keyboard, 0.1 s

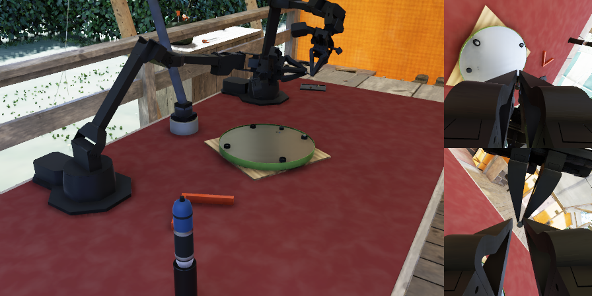R 246 344 1263, 95 10 -31, -11 -80 -60, 14. L 272 342 1253, -38 79 -49, -29 -60 -75, 3. Camera 589, 0 43 90, 100 0 0

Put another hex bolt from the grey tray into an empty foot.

R> r1 s1 x5 L> x3
